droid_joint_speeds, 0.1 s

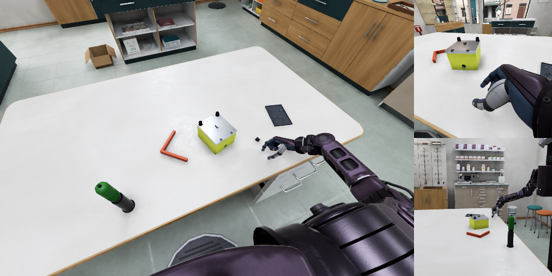R joints -7 55 -1 71 117 -57 -35, 386 -374 821, -6 66 -75, 100 10 1, 17, tips 13 18 105, 13 60 105, 5 36 62, -9 34 56, -18 32 50. Torso joints 714. Base. Head -18 54. Camera 120 -26 1425, 56 -18 -81, -31 -95 0

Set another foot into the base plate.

[0.08, -0.03, -0.02, -0.15, 0.02, -0.09, -0.08, 0.78, 0.000, 0.000, 0.000, 0.000, 0.000, 0.000, 0.000, 0.000, 0.000, 0.000, 0.000, 0.000, 0.000, 0.000, 0.000, 0.000, 0.006, -0.072, 0.00, 0.00, 0.00]
